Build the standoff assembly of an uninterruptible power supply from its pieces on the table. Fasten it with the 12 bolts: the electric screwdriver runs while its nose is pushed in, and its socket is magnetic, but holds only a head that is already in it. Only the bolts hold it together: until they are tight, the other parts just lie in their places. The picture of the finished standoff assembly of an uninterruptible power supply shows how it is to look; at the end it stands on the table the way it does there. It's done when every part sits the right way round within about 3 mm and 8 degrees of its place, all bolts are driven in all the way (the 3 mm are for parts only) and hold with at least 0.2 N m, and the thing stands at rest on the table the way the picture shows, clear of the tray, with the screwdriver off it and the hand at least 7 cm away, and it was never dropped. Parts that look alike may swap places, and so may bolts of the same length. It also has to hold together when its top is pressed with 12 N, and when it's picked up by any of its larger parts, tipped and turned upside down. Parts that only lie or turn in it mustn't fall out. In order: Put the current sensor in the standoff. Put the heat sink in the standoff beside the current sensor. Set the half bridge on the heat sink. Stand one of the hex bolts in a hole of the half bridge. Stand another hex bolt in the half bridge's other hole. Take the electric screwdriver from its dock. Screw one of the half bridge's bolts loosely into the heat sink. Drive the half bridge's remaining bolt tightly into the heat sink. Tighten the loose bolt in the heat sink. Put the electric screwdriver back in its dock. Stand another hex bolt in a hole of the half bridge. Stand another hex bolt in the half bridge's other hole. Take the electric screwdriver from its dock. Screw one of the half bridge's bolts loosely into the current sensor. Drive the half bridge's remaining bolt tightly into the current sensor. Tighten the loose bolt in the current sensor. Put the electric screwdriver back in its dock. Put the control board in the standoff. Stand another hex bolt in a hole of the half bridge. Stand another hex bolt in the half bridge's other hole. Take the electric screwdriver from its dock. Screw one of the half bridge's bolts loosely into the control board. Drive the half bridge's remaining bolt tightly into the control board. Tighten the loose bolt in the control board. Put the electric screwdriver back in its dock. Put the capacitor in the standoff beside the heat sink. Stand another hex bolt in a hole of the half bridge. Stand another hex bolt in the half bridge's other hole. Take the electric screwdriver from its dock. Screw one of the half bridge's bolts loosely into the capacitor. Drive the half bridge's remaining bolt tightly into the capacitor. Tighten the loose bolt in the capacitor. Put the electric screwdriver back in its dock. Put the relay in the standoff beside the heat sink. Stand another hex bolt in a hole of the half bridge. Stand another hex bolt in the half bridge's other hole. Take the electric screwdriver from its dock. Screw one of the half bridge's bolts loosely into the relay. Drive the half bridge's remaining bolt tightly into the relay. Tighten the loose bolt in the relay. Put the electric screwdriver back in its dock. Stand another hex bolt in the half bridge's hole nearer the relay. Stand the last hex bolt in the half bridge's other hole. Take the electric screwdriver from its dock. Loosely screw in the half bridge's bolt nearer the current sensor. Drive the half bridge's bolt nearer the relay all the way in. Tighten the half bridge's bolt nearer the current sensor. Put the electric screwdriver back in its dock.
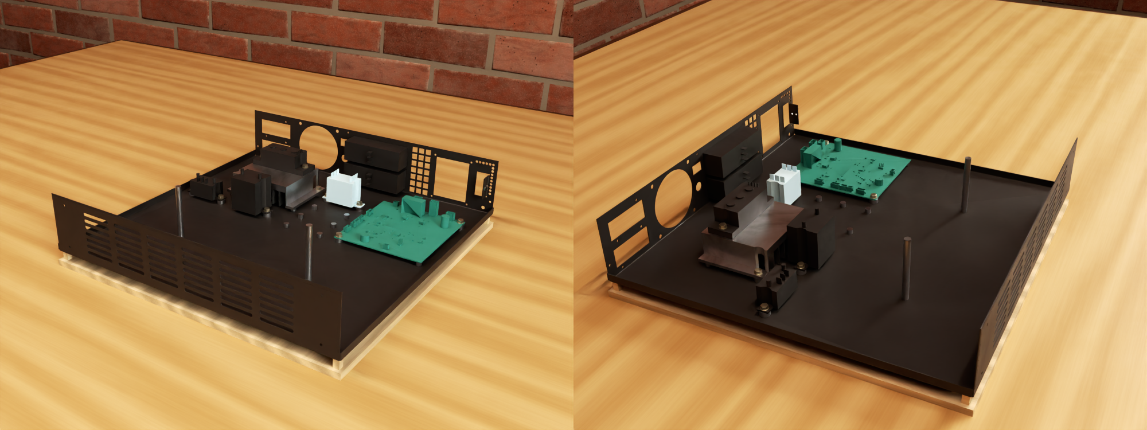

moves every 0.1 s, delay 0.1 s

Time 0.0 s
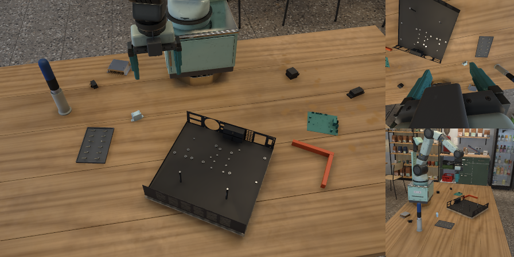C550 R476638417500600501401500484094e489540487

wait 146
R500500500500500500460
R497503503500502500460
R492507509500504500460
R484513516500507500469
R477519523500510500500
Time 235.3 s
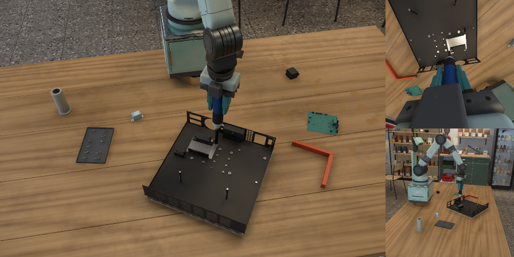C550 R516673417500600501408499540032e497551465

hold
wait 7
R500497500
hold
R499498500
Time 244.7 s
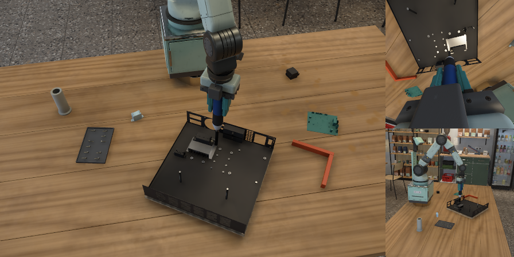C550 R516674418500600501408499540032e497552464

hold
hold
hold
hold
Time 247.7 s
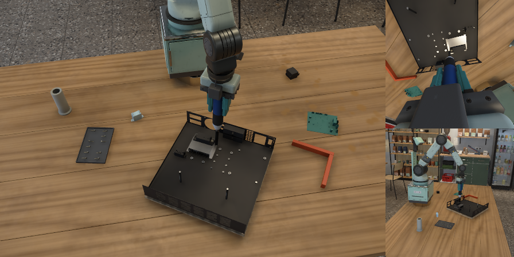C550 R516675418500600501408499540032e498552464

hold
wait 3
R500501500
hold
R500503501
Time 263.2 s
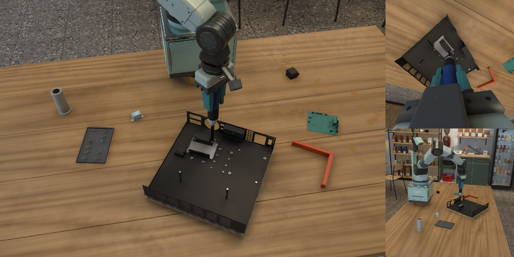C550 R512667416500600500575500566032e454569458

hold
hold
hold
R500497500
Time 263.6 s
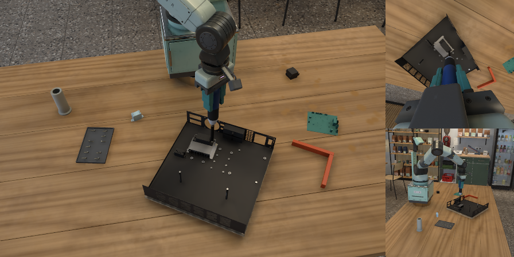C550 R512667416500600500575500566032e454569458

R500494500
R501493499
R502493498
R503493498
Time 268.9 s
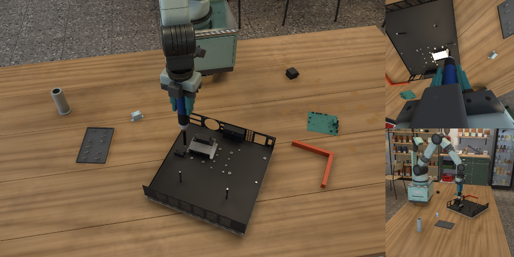C550 R491669413500600501408500540032e484550468

hold
hold
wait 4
R501501499
R502503499
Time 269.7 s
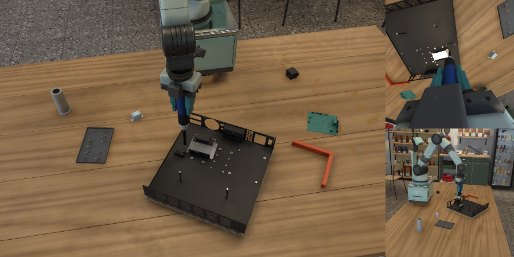C550 R491669413500600501408500540032e484550468

R503503499
R503503499
R502503499
R502503499
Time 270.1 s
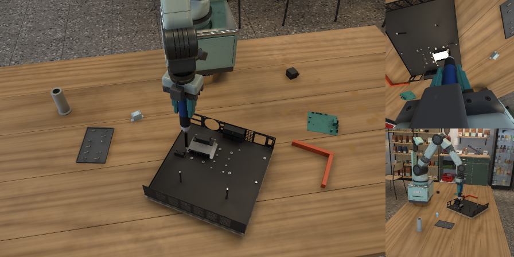C550 R492671413500600501408500539032e484551466

R503502499
R503501499
R502500499
R501500499
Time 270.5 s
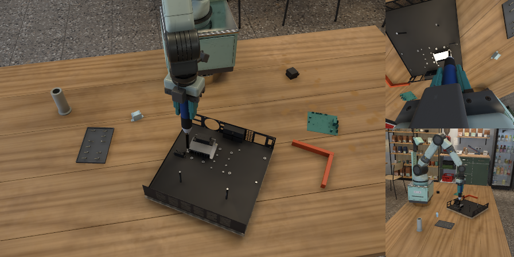C550 R493672413500600501408500540032e485552465

R500501500
R500501500
R500501500
hold
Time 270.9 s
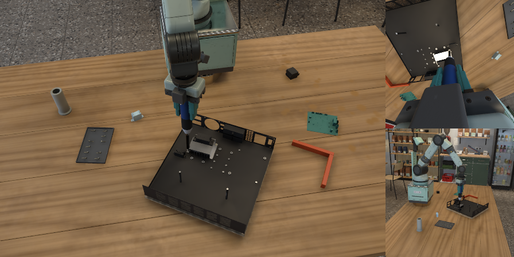C550 R493673412500600501408500540032e485552464

R500500500
R500500500
R500500500
hold
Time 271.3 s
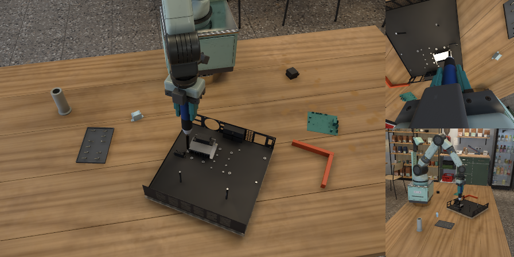C550 R493673412500600501408500540032e485552464

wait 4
R500499501
hold
R500499501
R500499502
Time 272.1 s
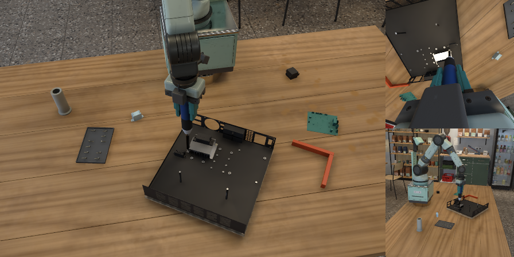C550 R493673413500600501408500540032e485552464

R499499502
R499499502
hold
R500499502
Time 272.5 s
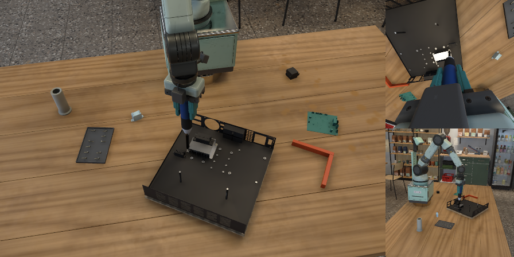C550 R493673413500600501408500540032e485552465

hold
hold
R500499501
hold
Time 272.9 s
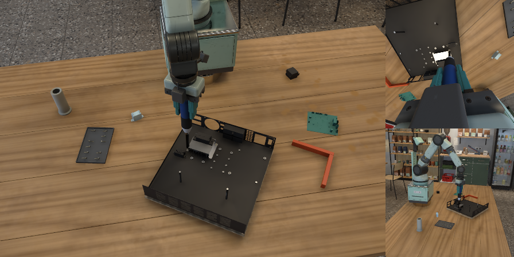C550 R493673414500600501408500540032e485552465

R500500500
R500501500
R500501500
R500501500
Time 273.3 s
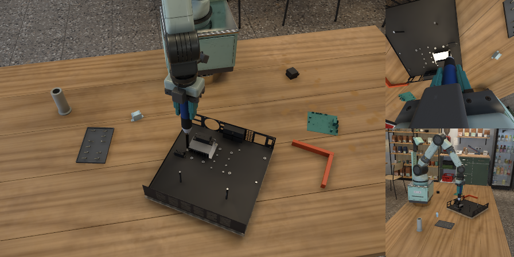C550 R493674414500600501408500540032e485552464

R500502500
hold
R500501500
R500499500
hold
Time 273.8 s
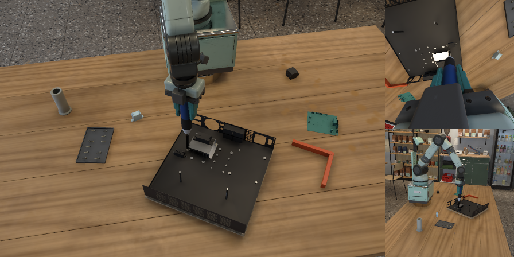C550 R493675414500600502408500540032e485552464

hold
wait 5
R500501500
R501501500
R502501499
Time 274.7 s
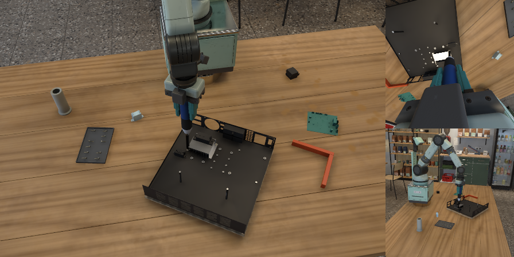C550 R493675414500600502408500540032e485552464

hold
R500502498
R498502498
R498501499
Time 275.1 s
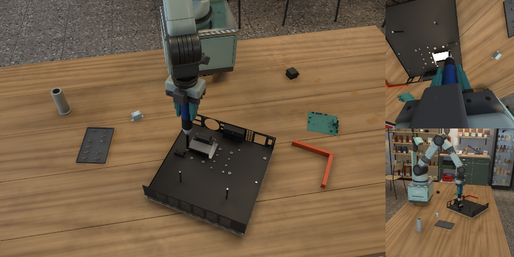C550 R493675414500600502408499539032e485553463

R497501500
R497501501
R498501502
R500501503
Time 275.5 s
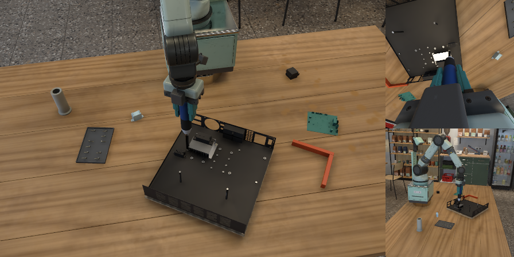C550 R492675414501600502408500539032e484553464

R501501503
R502501502
R502501501
R503501500
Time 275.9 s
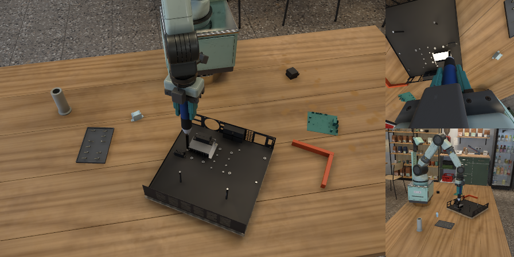C550 R493675414500600501408500540032e485552464

R502502498
R501502497
R499501497
R498501498
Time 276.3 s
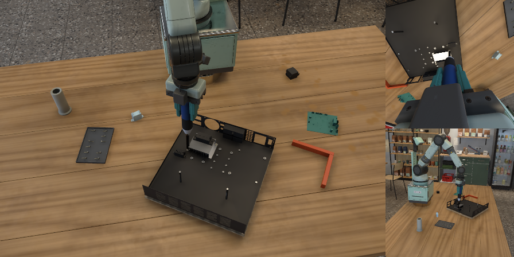C550 R493675414499600502408499539032e486553463

R498501499
R499501501
hold
R500500501
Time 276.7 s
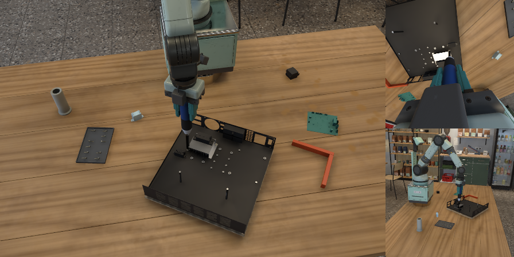C550 R493675414500600502408500540032e485553463

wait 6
R500500500
hold
R500499500
hold
hold
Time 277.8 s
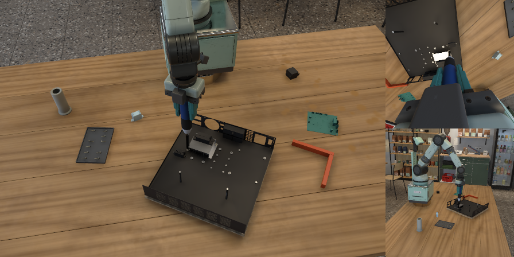C550 R493675414500600501408500540032e485552464

hold
hold
hold
R500500500
R500501500
R500499500
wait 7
R500501500
hold
R499502502
hold
R501501502
R503501501
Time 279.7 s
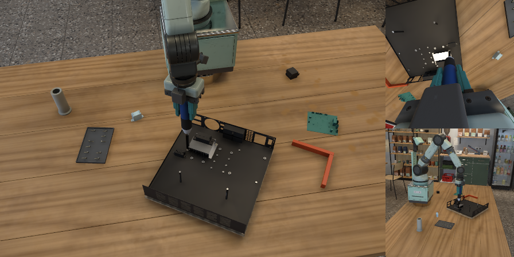C550 R493675414501600501408500540032e485552464

R503502500
R501502498
R500501497
R499501497
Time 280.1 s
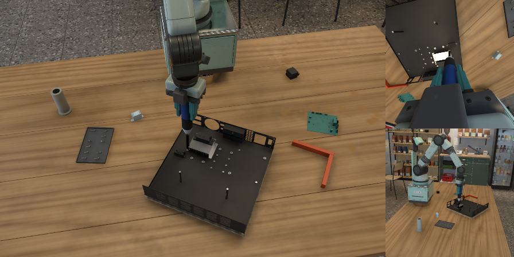C550 R493675414499600502408499540032e486552464

R498501498
R497501499
R497501501
R498501502
